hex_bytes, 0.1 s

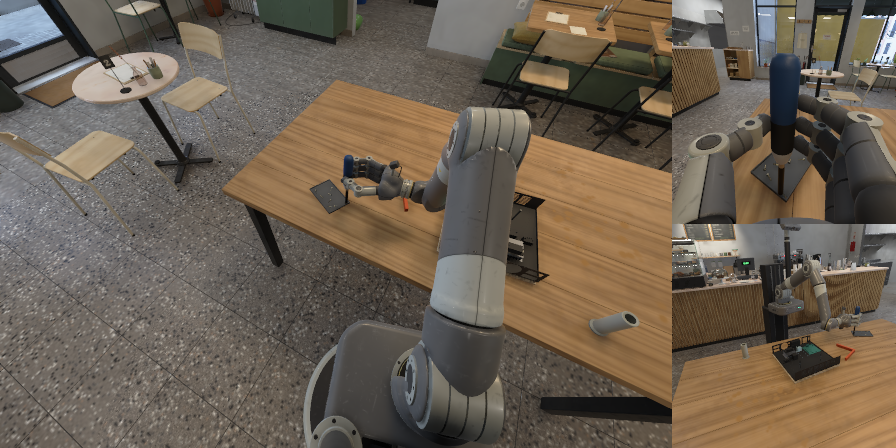R 48 627 619, -94 3 35, 35 1 94, 26, tips 0 -26 176, 30 22 177, 0 23 177, -30 23 178. Base. Head 12 56. Camera 786, 0 83 56, 100 0 0

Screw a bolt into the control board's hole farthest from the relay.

81F7B585C7F577D793ECE800800800800800800800800800800800800800800800800800
